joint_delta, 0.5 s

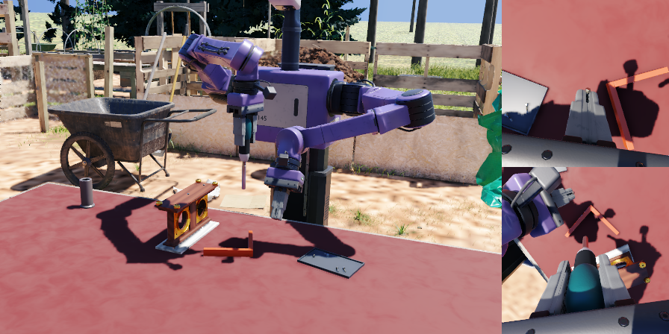R joints 120 -4 70 61 93 106 -55, 519 74 309, 0 0 -100, 98 -18 0, 35. L joints 98 51 67 123 -104 -80 -73, 508 169 113, 51 3 -86, 4 -100 -1, 2. Torso joints 720. Base. Camera 1642 650 593, -86 -43 -27, -45 89 2

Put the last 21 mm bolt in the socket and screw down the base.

R504498500495501506494490 L477380461542319300852502 T496 B500500500
